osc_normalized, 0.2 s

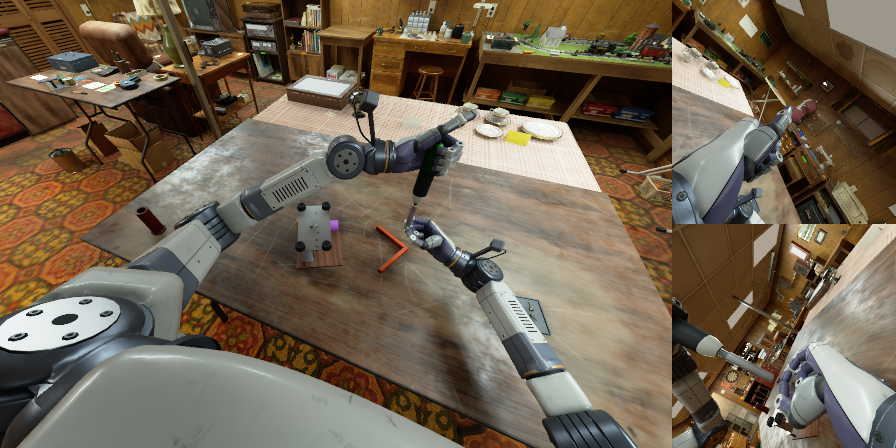R 546 11 177, -37 91 20, 93 38 0, 0, tips 18 41 106, 19 54 108, 6 45 63, -10 43 56, -22 42 51. L 530 -60 414, -26 -97 -3, -97 26 -3, 0, tips 66 -95 79, 22 -35 64, 5 -33 67, -11 -33 67, -28 -42 74. Base. Head 22 49. Camera 122 29 651, 60 24 -76, 37 -93 0

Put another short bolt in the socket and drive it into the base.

[0.000, 0.000, 0.000, 0.000, 0.000, 0.000, 1.00, 0.000, 0.000, 0.000, 0.000, 0.000, 0.000, 0.000, 0.000, 0.000, 0.000, 0.000, 0.000, 0.000, 0.000, 0.000, -0.002, -0.002, -0.003, 0.000, 0.000, 0.000, 1.00, 0.000, 0.000, 0.000, 0.000, 0.000, 0.000, 0.000, 0.000, 0.000, 0.000, 0.000, 0.000, 0.000, 0.000, 0.000, 0.000, 0.000, 0.000, 0.000, 0.000]
